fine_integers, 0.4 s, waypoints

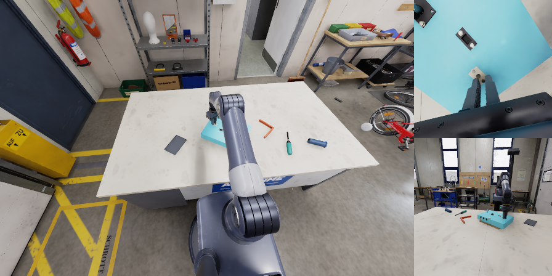R 700 24 81, -2 0 -100, -54 84 1, 12. Base. Head -6 54. Camera 15 146 842, 58 -6 -81, -10 -99 0
70021,2369,8053,8759,-30014,-79,1179,0,0,0,-1031,9414

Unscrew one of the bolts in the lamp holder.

69973,2280,7980,4564,-30913,-80,1179,28,71,2,-1036,9412
